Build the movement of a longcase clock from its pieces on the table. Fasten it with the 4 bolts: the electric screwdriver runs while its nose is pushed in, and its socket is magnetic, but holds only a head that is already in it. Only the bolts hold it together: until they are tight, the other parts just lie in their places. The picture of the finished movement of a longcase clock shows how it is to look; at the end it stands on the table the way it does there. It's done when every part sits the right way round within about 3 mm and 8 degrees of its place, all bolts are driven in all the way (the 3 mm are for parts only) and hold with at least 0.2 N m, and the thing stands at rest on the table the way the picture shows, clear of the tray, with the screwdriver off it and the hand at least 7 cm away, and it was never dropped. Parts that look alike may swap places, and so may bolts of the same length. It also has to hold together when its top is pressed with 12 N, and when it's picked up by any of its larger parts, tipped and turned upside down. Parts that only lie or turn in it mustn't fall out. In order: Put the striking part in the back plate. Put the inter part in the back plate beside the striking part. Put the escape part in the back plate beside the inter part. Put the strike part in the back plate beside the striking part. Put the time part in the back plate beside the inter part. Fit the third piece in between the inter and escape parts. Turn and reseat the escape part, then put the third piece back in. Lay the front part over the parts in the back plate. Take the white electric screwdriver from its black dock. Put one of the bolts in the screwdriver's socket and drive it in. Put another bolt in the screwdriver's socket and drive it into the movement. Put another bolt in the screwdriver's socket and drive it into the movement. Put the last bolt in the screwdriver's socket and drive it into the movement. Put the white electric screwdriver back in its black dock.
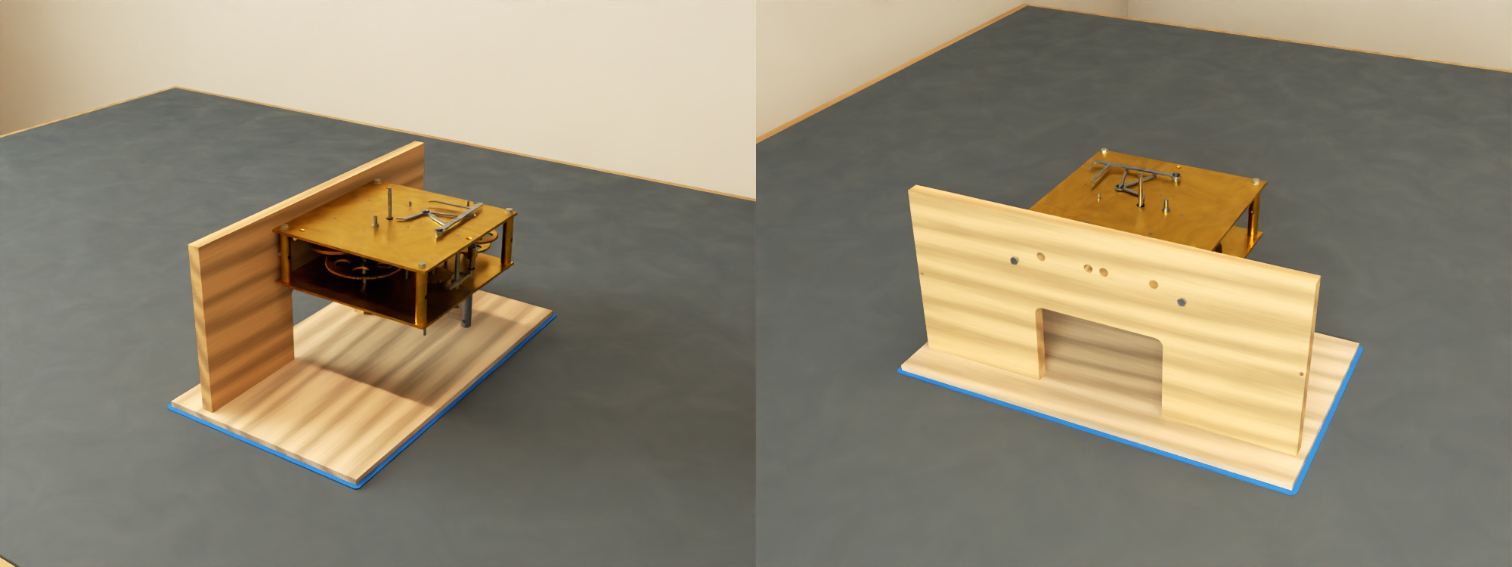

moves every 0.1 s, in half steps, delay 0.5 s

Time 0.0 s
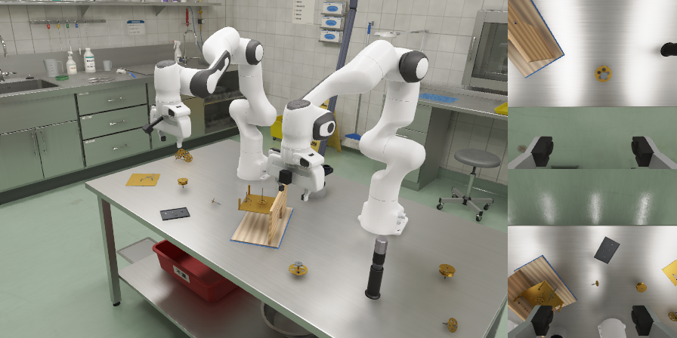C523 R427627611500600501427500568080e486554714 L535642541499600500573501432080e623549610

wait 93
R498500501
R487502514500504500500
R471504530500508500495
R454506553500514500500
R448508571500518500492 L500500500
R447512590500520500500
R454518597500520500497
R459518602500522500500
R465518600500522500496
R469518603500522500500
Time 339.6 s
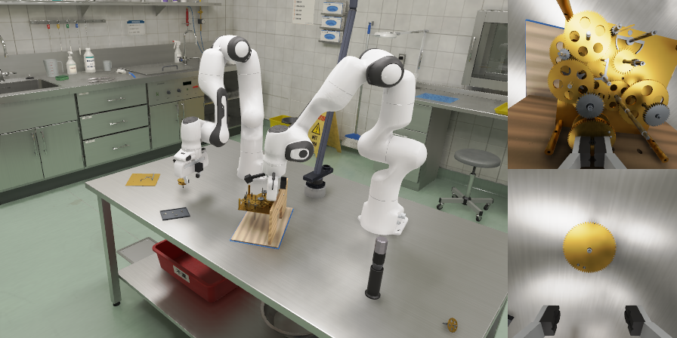C523 R434699689501600500554499584066e476553730 L521681610495600506507494600004e610552611

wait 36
L498500501500498496500
L498500501499496494500
hold
hold
hold
hold
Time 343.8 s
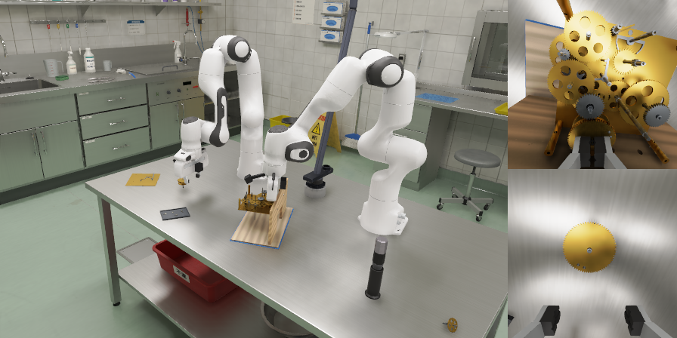C523 R434699689501600500554499584066e476553730 L521681610496600506506494600004e610552611

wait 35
L499500498499500498500
L499500498494500497500
L500500500486500496500
L501500502489500497500
L500500500496500498514
L499502498500500500505
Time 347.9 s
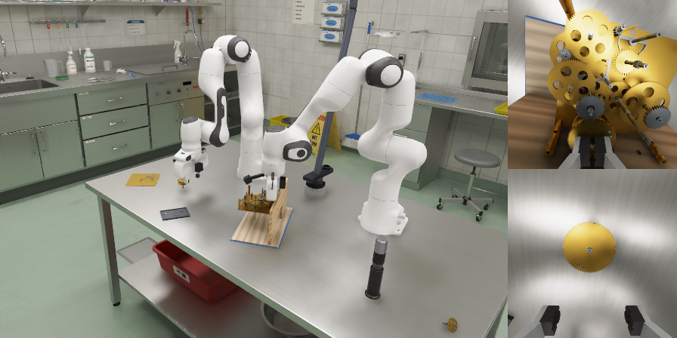C523 R434699689501600500554499584066e476553730 L521681610498600506505494600004e609553610

hold
L501500502
hold
L500500500
hold
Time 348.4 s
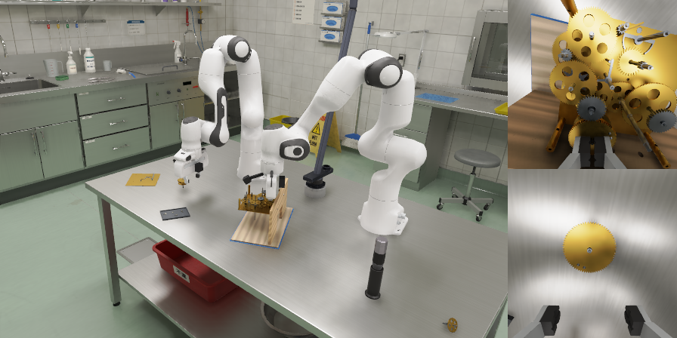C523 R434699689501600500554499584066e476553730 L521681610501600499504501600004e609553610

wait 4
L500494500
L501486502
L500472500
L502462499
L499458498
L500462500499500498540
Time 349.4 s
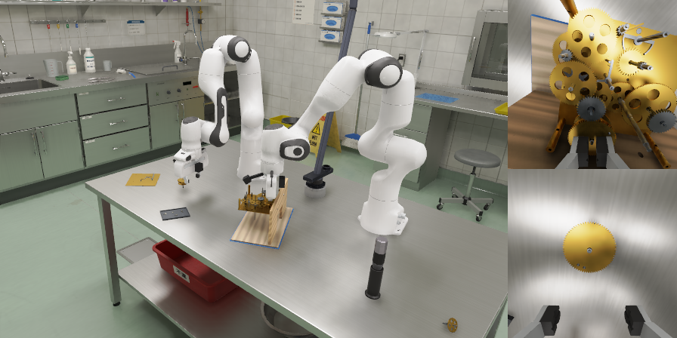C523 R434699689501600500554499584066e476553730 L521681610500600499504501600008e609553610

L500476500499500498540
L500490500500500500540
L500498500502500499539
hold
hold
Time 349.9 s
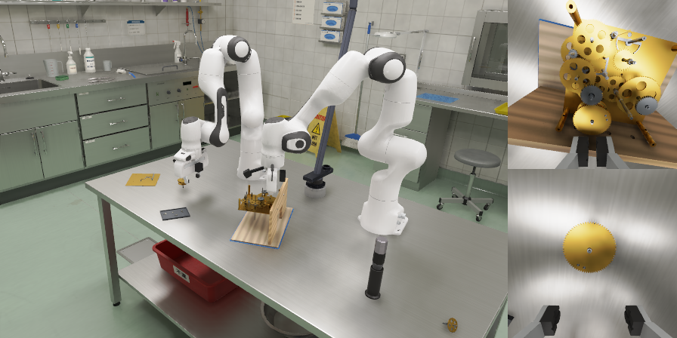C523 R434699689501600500554499584066e476553730 L521673610500600499504501600008e614551617

hold
hold
hold
hold
hold
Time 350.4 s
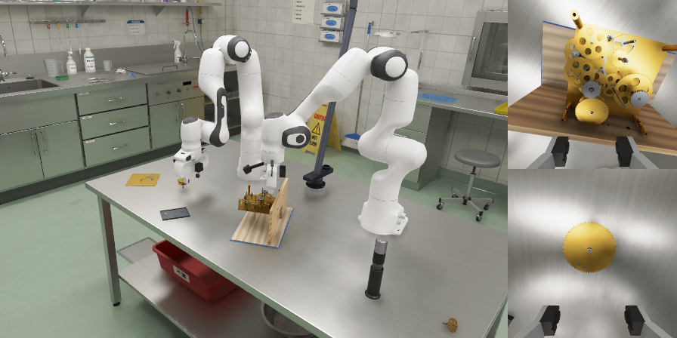C523 R434699689501600500554499584066e476553730 L521670610501600499505500600050e616550620

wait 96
R500496500500498500497 L502494496500498500500
R497484499500494500507 L510480485500492500500
R496474500500486500490 L521460472498486501503
R495468503501474502492 L531442457500478500500
R494464506501464502480 L540430445500472500496
R491456508500454500500 L548430438499468498500
R486454508500448500484e578492488 L555434435499468498500
R483458510501444502500 L561442429499468498500
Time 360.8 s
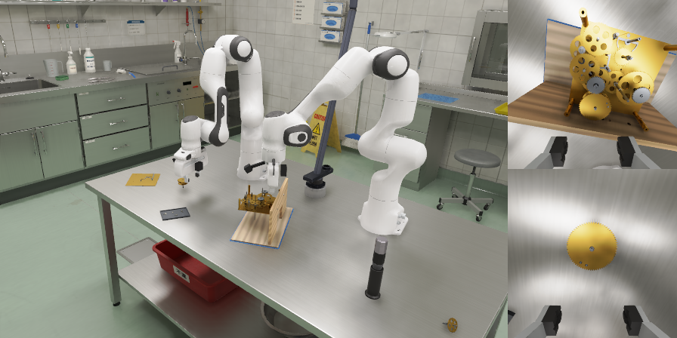C523 R434697689501600500552500586063e478553730 L523667608501600499501501600050e618550622

R477472516503440501489 L563450425499468498500
R470486517502440499500 L566460421501468497500e523510533
R470500517500440500493 L569468419501468497500
R472514516500442500500 L570472421499468498503
R478530515501442502500 L570474421499468498500
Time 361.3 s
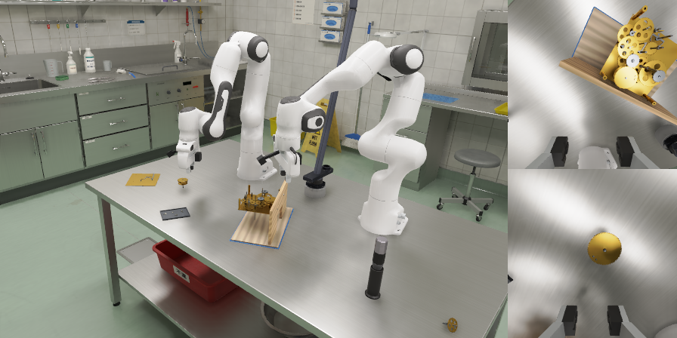C523 R431687691501600499514501599030e495550727 L534650592500600499475501597049e633550637

R484540512499444503500 L572476420499470498496e496504514
R490544506498448501500 L574480419499468498495
R491542505500456500500 L574484419499468498500
R493536504500466500503 L574490419501468497505e480496493
R495526503498476501500 L572494420501468497500
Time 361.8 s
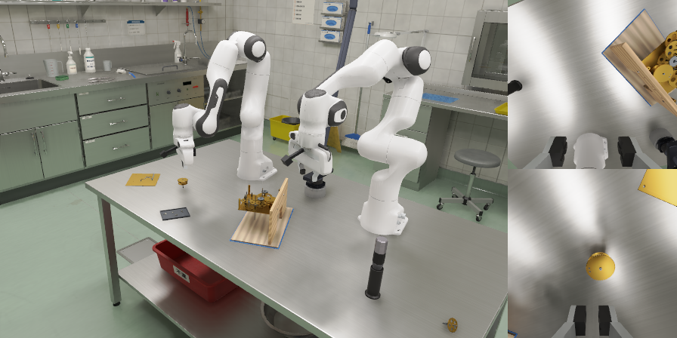C523 R424686695501600500459501591012e493550729 L552640572500600500448501585052e640553645

R497516502498486501500 L573498422499468498500
R498508501500494500497 L575502421499468498500
L575508421499470498500e477490467
L575512421499470498503
L575514421499468498500
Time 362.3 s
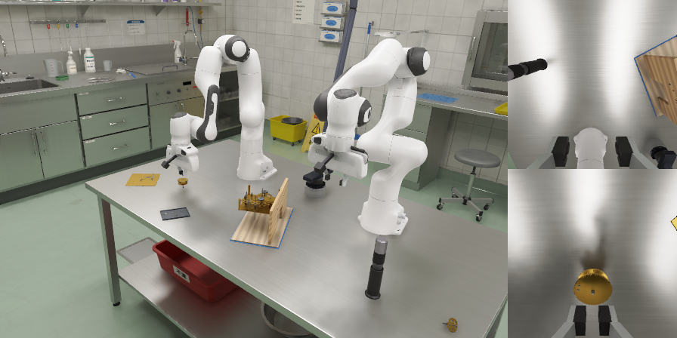C523 R422697697501600500426501567012e475553733 L571636551501600501426500567047e638553647

L577518422499468498495
L576522423499468498500
L574526424499468498500
L571534423499468498500
L572540425497470499500
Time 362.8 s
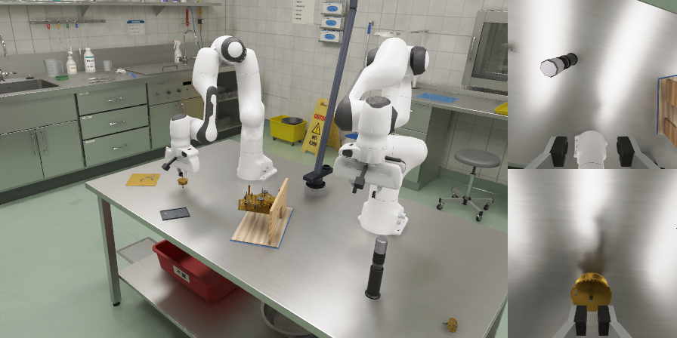C523 R422698697501600500423501563011e472554734 L590637531501600501410501544050e633551639

L572546427497470499500
L571550430499468498500
L566556433500468500500
L567562435500468500500
L565568436497468499500
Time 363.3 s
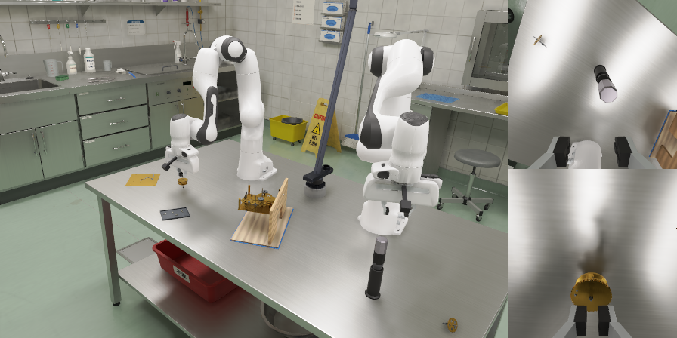C523 R422698697501600500423501563011e472554734 L609644511501600501401501516045e631548622

L562572442497468499500
L556578448499470498500
L553586452499470498500e522536416
L547594457499470498500
L542594465498468501500
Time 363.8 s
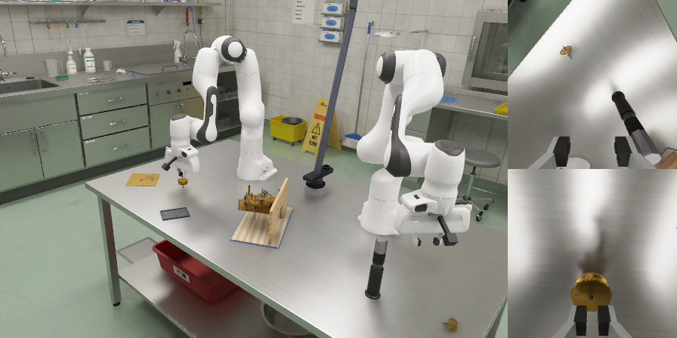C523 R422698697501600500423501563011e472554734 L627657493501600502401501487045e633550600

L533588472498472501500
L526572481497478499500
L515550487497486499500
L508524493
L501508497
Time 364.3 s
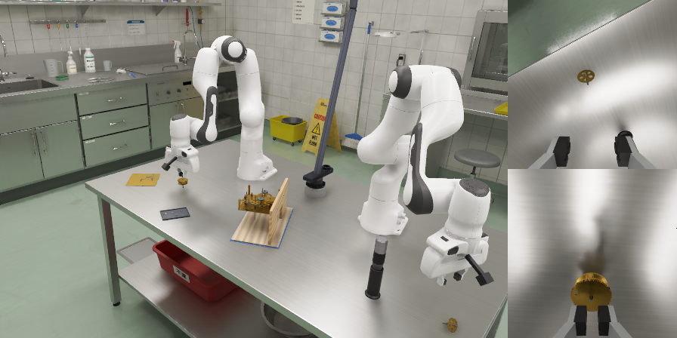C523 R422698697501600500423501563011e472554734 L640679480501600502408502460045e637559579

hold
hold
hold
hold
hold
